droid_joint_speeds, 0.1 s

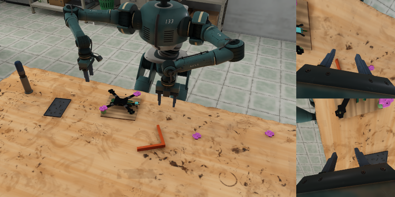R joints 109 68 -113 116 -86 82 -54, 398 -307 128, 0 0 -100, 98 18 0, 55. L joints 98 40 -107 107 93 -77 73, 439 154 97, 0 0 -100, -13 99 0, 62. Torso joints 326. Base. Camera 1360 383 905, -73 -26 -63, -34 94 0

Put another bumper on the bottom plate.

[0.08, 0.01, 0.05, -0.01, 0.09, 0.10, -0.02, 0.50, 0.20, 0.37, -0.13, -0.24, 0.16, -0.06, -0.69, 0.43, -0.046, 0.000, 0.000, 0.00]
